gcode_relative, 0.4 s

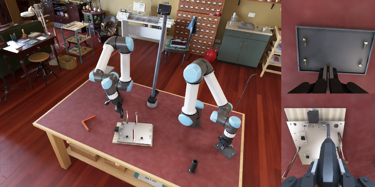R 415 -112 214, -11 32 -94, -94 -34 0, 32. L 270 704 46, 0 0 -100, 51 86 0, 1. Camera 1371 488 1252, -72 -33 -61, -42 91 2

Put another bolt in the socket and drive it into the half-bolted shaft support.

T1 G91 G1 X-0.8 Y0.0 Z3.0 A0.0 B0.0 C0.0 S22.3
T2 G91 G1 X1.2 Y-1.8 Z2.9 A-0.6 B0.4 C0.5 S0.0
